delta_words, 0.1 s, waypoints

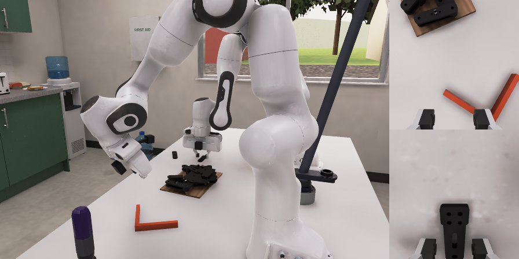R 32 523 1420, 0 100 0, 91 0 -41, 36. L -187 396 922, 38 87 32, 65 0 -76, 40. Camera 545, 0 26 96, 100 1 0

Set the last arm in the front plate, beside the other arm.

R left 1 down 5 cw 1 L away 1 tipaway 0
